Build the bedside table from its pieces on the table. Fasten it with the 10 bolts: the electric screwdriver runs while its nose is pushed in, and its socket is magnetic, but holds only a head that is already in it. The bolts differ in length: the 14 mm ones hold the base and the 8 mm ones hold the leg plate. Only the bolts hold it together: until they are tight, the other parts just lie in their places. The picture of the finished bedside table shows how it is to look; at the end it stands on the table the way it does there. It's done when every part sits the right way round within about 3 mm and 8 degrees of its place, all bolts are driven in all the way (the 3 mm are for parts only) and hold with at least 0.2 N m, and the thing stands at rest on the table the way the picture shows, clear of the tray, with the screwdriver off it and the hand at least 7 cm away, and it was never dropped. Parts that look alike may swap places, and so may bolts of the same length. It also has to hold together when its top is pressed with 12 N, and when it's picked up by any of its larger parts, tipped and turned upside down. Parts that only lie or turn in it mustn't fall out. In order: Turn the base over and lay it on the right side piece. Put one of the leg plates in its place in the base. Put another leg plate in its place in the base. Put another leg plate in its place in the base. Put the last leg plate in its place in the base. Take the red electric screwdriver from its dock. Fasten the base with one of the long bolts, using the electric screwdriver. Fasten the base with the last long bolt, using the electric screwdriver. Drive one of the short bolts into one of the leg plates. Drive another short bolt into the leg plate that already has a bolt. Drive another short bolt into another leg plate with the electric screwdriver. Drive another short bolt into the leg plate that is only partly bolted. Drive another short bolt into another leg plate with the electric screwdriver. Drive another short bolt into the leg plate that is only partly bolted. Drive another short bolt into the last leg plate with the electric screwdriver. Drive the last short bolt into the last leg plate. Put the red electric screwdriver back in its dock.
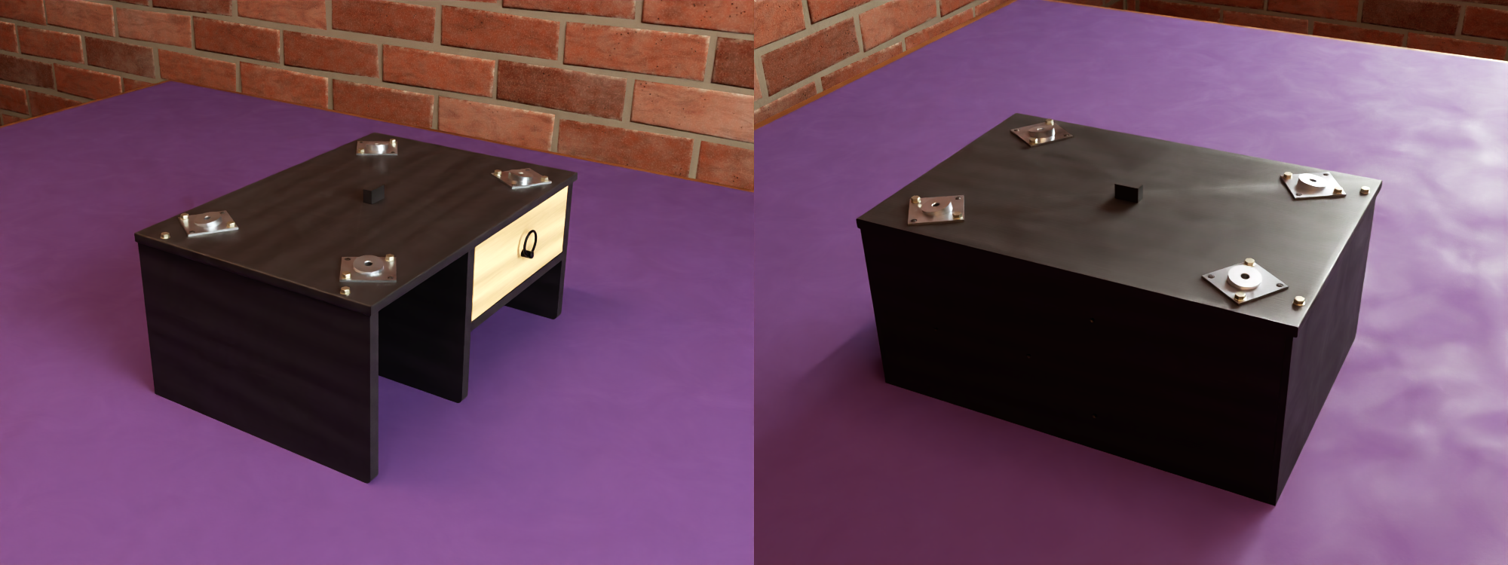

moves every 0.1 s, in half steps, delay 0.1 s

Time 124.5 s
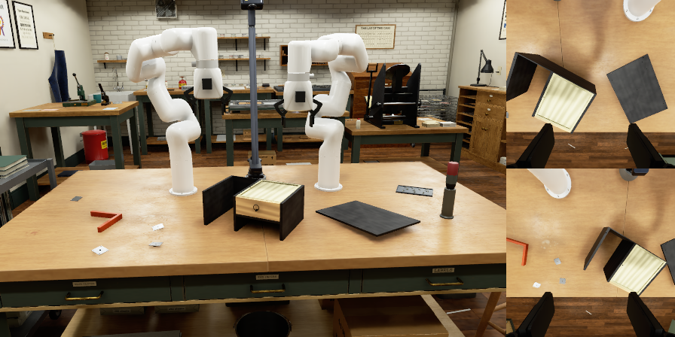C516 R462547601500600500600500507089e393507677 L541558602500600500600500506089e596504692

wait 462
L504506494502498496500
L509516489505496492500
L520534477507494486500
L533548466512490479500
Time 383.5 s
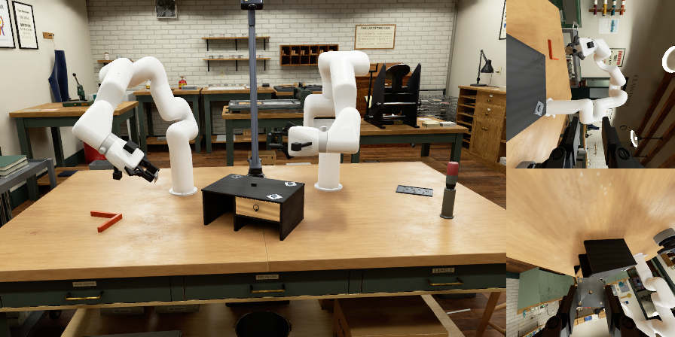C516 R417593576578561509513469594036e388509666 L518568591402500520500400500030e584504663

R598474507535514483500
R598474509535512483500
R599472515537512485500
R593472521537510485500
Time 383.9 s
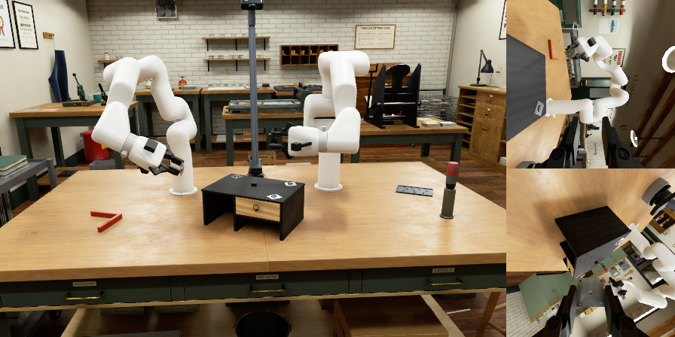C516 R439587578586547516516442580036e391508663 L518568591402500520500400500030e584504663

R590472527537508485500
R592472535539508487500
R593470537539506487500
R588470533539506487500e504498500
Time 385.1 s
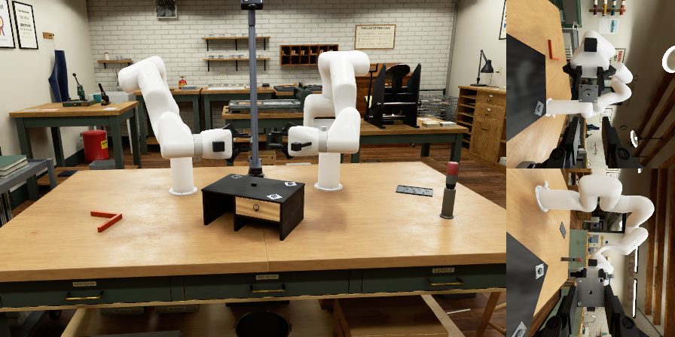C516 R499568588594500533500400501036e398510646 L518568591402500520500400500030e584504664

R532498506502502500500
R520500505
R508500503
R502500500
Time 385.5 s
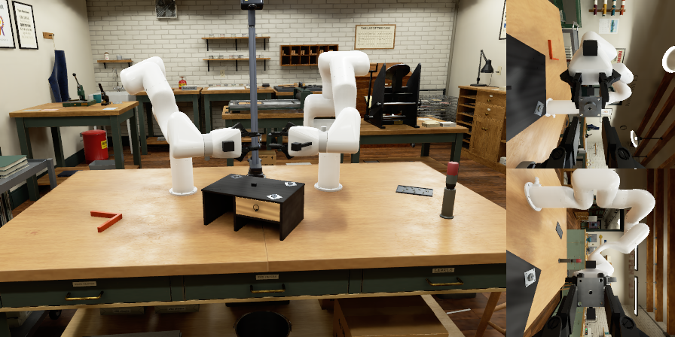C516 R504568589594500533500400499036e399509645 L518568591402500520500400500030e584504663

hold
hold
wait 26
L496500500
L490500501
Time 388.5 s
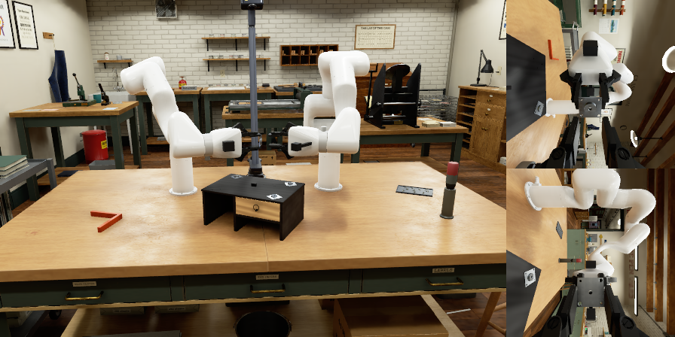C516 R504568589595500533500400500036e399509645 L518568591402500520500400500030e584504663

L484500505
L478502504498500500500
L478502504
L480500504
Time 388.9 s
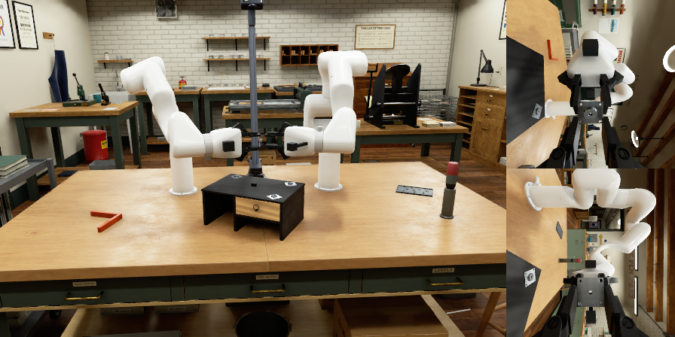C516 R504568589595500533500400500036e399509645 L514568592402500520500400501030e583504664

L486500503
L490500501
L496500500
hold
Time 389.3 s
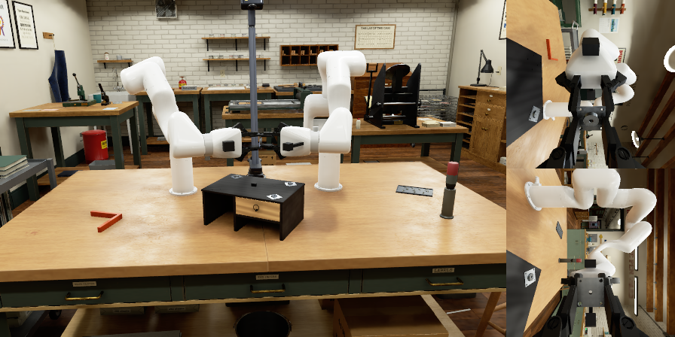C516 R504568589595500533500400500036e399509645 L512568592402500520500400501030e583504664

L498500500498500500470
hold
hold
hold
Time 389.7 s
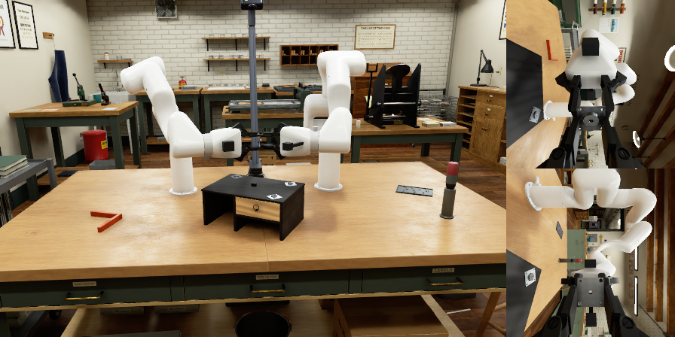C516 R504568589595500533500400500036e399509645 L511568592402501520500400502029e583504664

hold
hold
hold
hold
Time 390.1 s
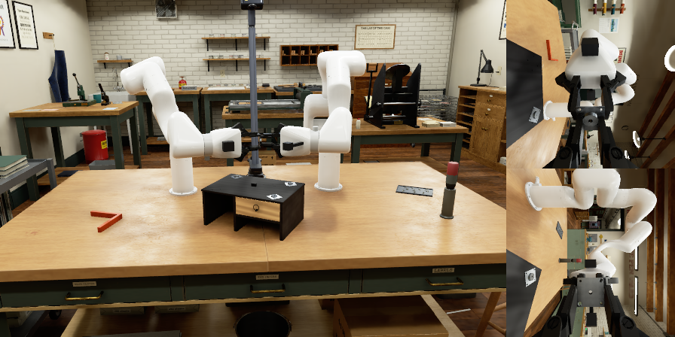C516 R504568589595500533500400500036e399509645 L511568592402500520500400502019e583504664

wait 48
R502498500500500500515
hold
hold
hold
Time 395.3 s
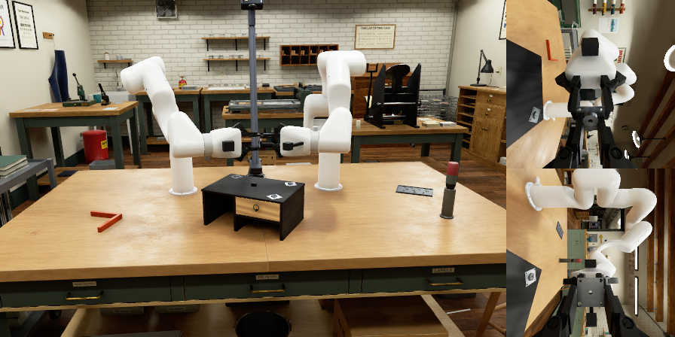C516 R504568589595500533500400500039e399509645 L511568592402500520500400502019e583504664

hold
hold
R496502500 L504498498
R490502501 L512500497
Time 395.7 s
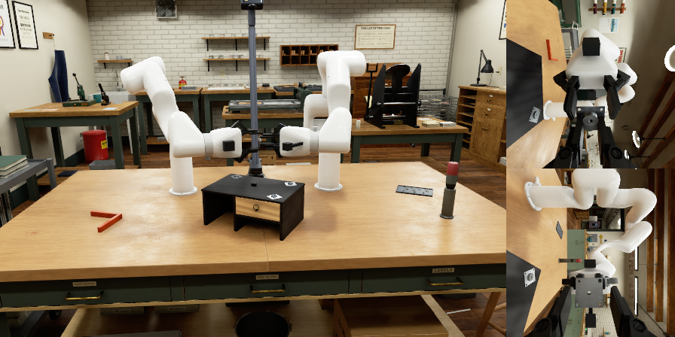C516 R504568589595500533500400500051e399509645 L511568592402501520500400502019e582504664

R478500504 L519502493502500498500
R461500507 L515506491511498489500
R443500508e502490528 L505510490518498477500
R427500505 L483514489527496466500
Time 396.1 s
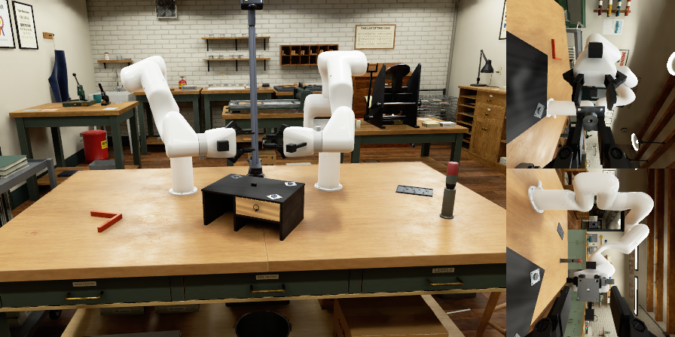C516 R498568590595500532501400500051e398508648 L514569591402505519494400496019e583504664

R417500504 L463522491535492457500
R410500497 L452522492538488453500
R406500491 L452524492540484449500
R405500479 L450524492538480449500
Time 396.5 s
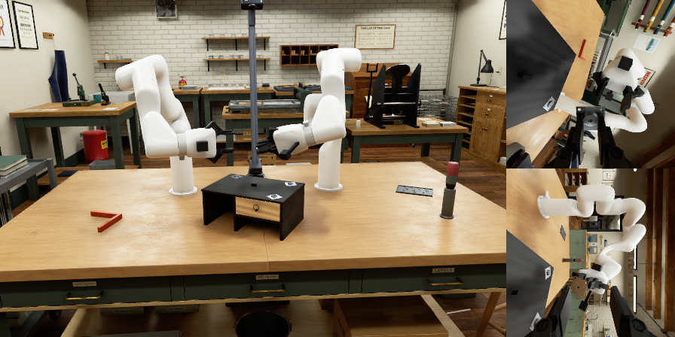C516 R479568590595501532501400500051e397507654 L506574588407531518465412469019e582503669

R406500473e455520489 L451524490534476448500
R404498471 L449524490534474450500
R404498473 L449524490532470450500
R405500483 L451526490530466450500
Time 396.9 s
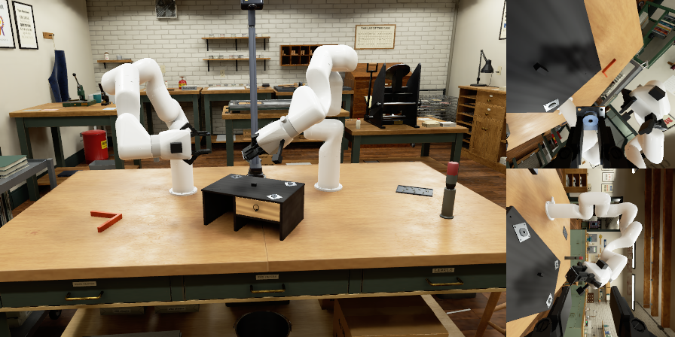C516 R459568585595500532500400500051e388511654 L496579586421559516445442440019e579503670

R402500495e464520501 L451522490528464450500
R401502507 L452526492524462452500
R405504515 L452528492520458453500
R412504520 L452528492517456455500
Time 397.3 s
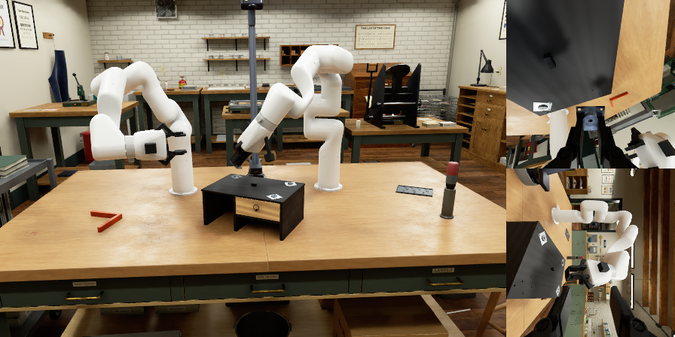C516 R438568584595500532500400500051e380515655 L486585584443581511450476417019e575504665

R424502518 L453526490515454455500
R449500514e488508505 L455526489511454455500e445526464
R469498510 L455524491507452454500
R486498505 L455524491503450456500
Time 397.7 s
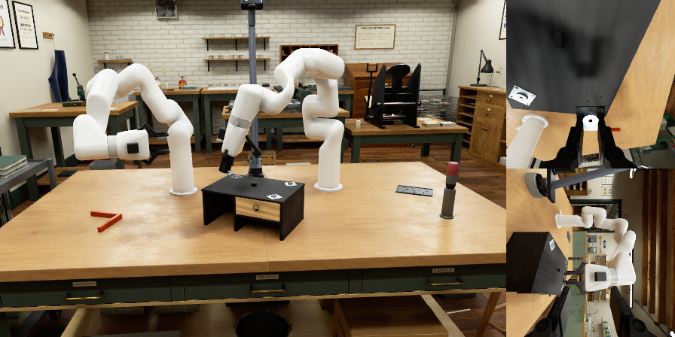C516 R424569588595500532500400500051e376517658 L476591582470595505478499402019e565509657

L459524491501452460500
R500500500 L468526494498462468500
L478524494498474478500
L486518497499486488500
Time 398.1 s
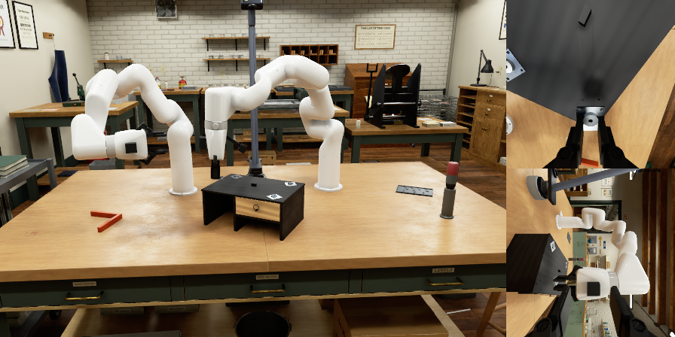C516 R423569588595500533500400500052e376517658 L467596580496600500510501401019e551518650

L496512498500494496500
L498504500
L500504500500500500500
hold
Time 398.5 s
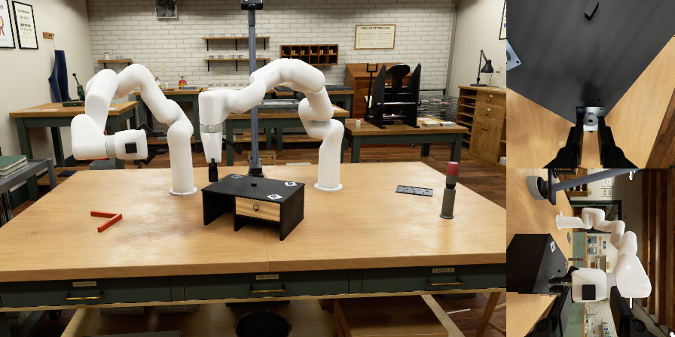C516 R423569588595500533500400500051e376517658 L466598580499600500515500401019e547521649

hold
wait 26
L500506500
L500512502498500502500
L502522502496502504500
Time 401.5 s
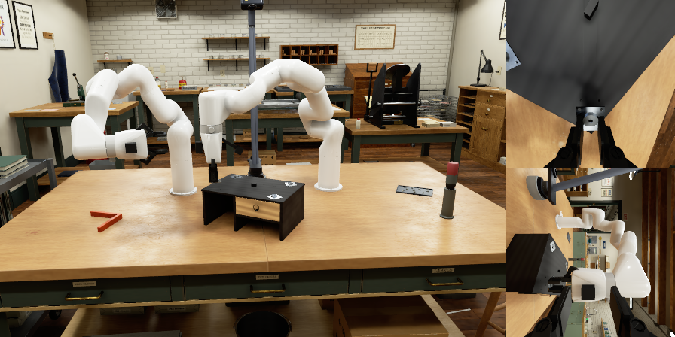C516 R423569588595500533500400500051e376517658 L466598580499600500514500401019e547521649

L500522500496502504500
L500518500
L498514500498500502500
L500510500
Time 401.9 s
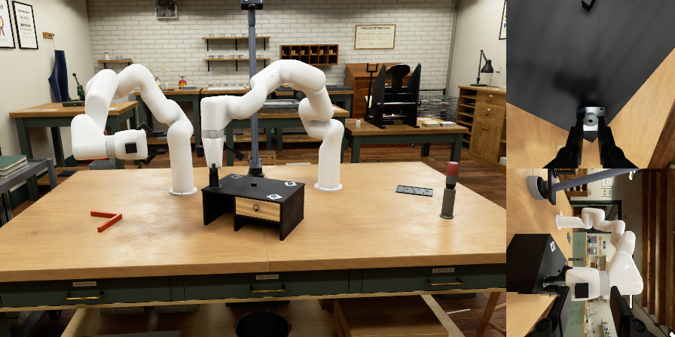C516 R423569588595500533500400500051e376517658 L467603580498600498514498401019e547520650

L500506500
hold
hold
L502502500
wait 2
L500502502
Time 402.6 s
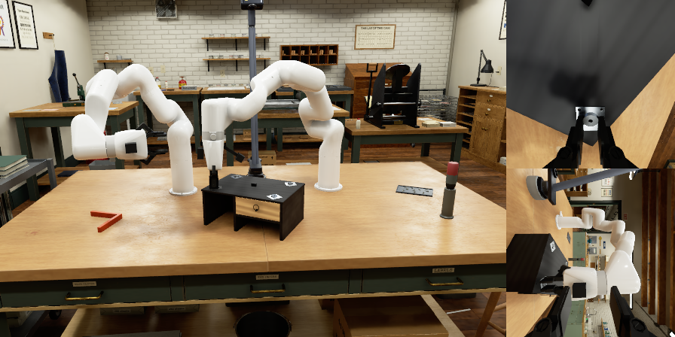C516 R423569588595500533500400500051e376517658 L466604580497600497514497401019e547520650

L498502500
hold
L500502498
hold
L502500500
L502502502500502500500
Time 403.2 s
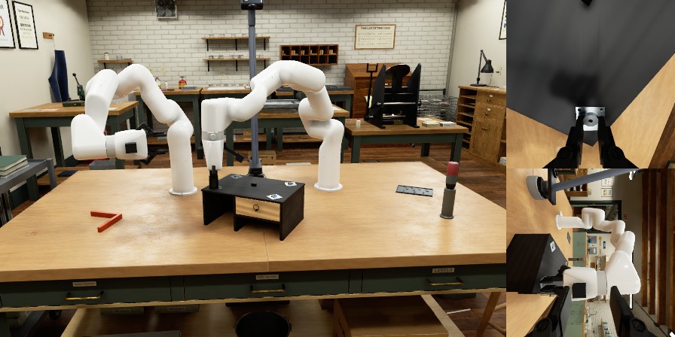C516 R423569588595500533500400500051e376517658 L466604580497600497513498401019e547520650

L500502500502506498500
L498504500504508496500
L498506498504502496500
L498506498502496498500
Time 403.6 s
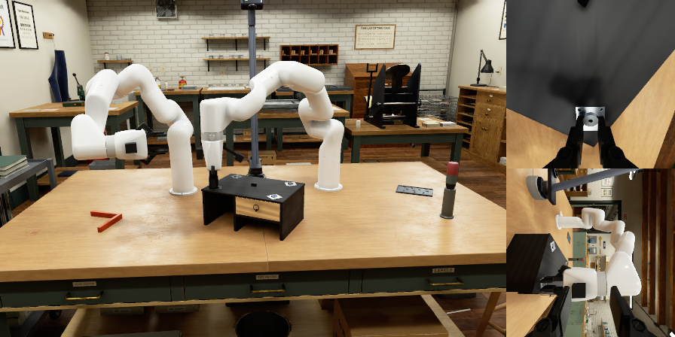C516 R423569588595500533500400500051e376517658 L466604580499600499510499401019e547521649

L500506498502492500500
L500506498500490500500
L500506498500484500500
L500506498500482500500
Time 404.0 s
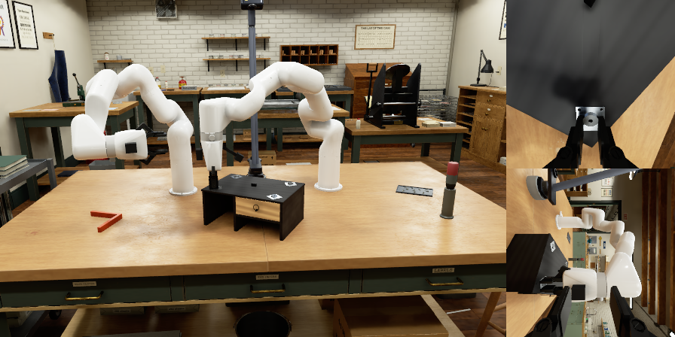C516 R423569588595500533500400500051e376517658 L466605580499600500516500401019e546522648

L502506498500488500500
L502506500
hold
hold
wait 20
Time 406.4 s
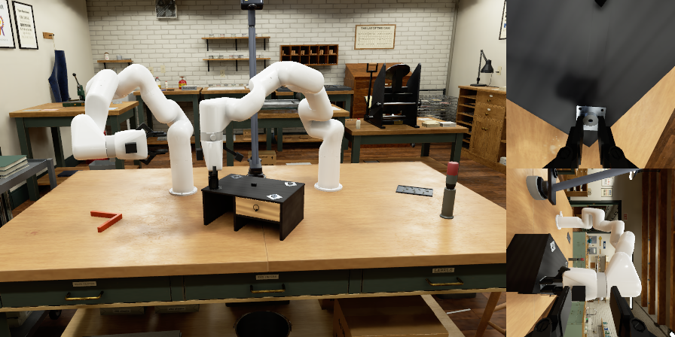C516 R423569588595500533500400500051e376517658 L466605580499600499523500403019e546522649

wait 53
L502504500
L502502500
L502500500502498498515
L502500500502498498509
hold
hold
hold
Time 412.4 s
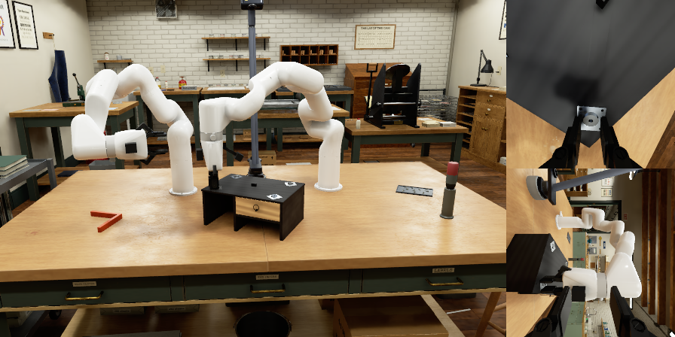C516 R423569588595500533500400500051e376517658 L466605580500600500523500403029e546522648

hold
L498494500
L498486500
L506474498500502500530
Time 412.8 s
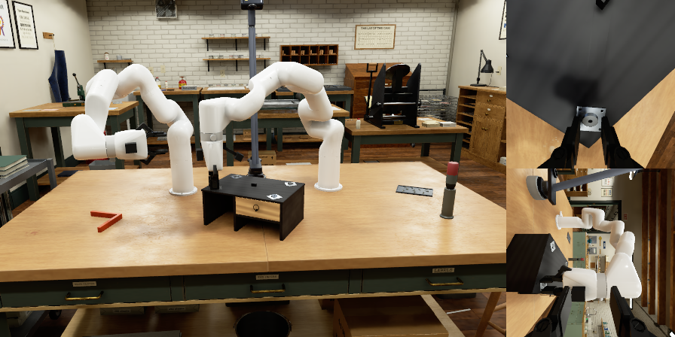C516 R423569588595500533500400500051e376517658 L467604580500600500524500403028e545522648

L520466499504508500500
L544464499510514497500
L570472499515522493500
L588476499519528493500
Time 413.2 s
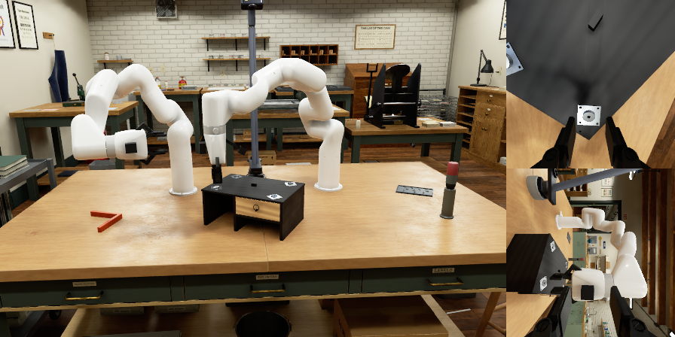C516 R423569588595500533500400500051e376517658 L471598579501600503518503402045e548520649

L596478497523530494500
L602484500525532494500
L602488502524534496500
L606494502524534496500
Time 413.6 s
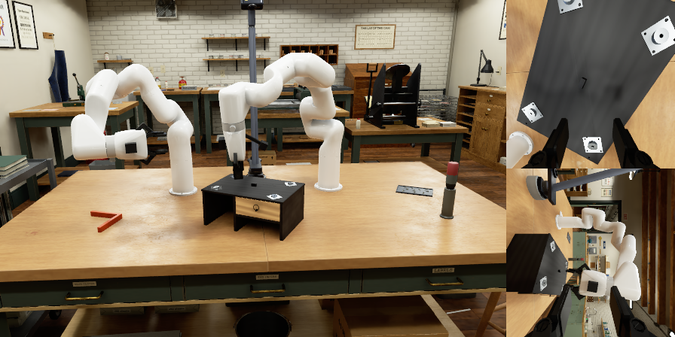C516 R423569588595500533500400500051e376517658 L492593579507598517496518402058e556516648

L610496502526534496500
L610498502528532498500
L610500500528530500500
L608500498528530500500
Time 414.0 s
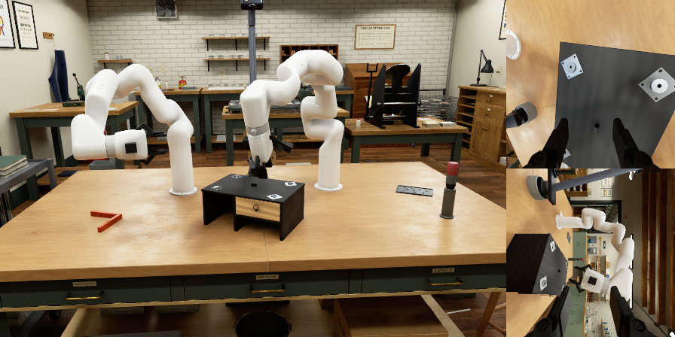C516 R423569588595500533500400500051e376517658 L518592579516593534470538412058e563514646

L606500500528532502500
L604500500530530502500
L605502496530528504500
L605504496530528504500
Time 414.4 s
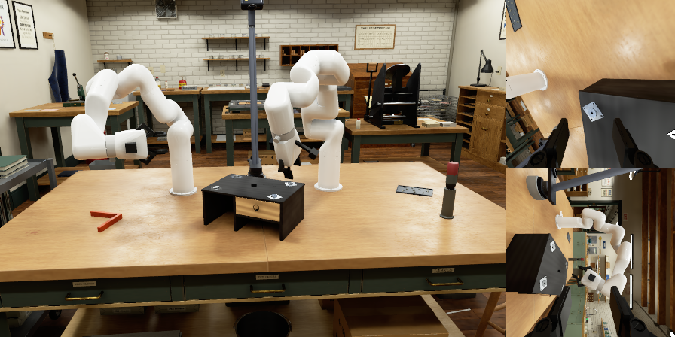C516 R423569588595500533500400500051e376517658 L538592579522586547453551428058e567515643

L607504496530526506500
L600504499529526508500
L606510502531526508500
L604510502531524508500
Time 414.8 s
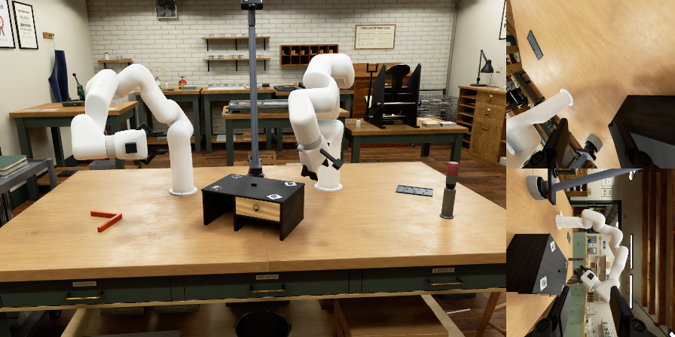C516 R423569588595500533500400500051e376517658 L564593579529574561435562456058e572518637

L602508502531522508500
L604508502533522511500
L604510500533522513500
L606512500533520513500
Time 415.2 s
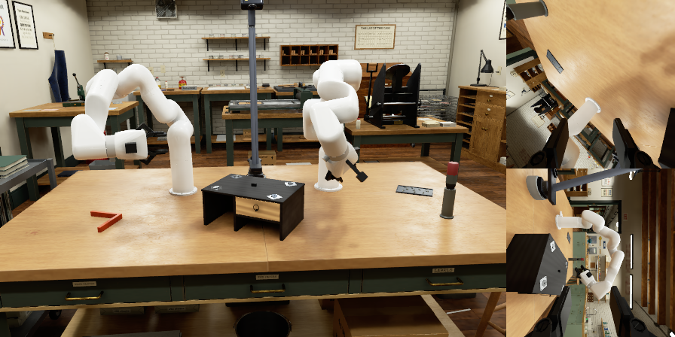C516 R423569588595500533500400500051e376517658 L583595579534562571426564480058e575522632

L604508498533518513500
L600510497533518514500
L602514498533516514500
L602516500533514515500
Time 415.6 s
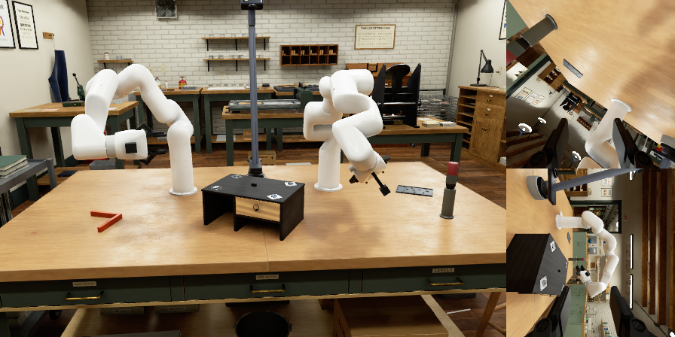C516 R423569588595500533500400500051e376517658 L606597579539547579418557507058e580529624

L598516499535514517500
L600516497535514517500
L601516495533512516500
L603520496535510517500
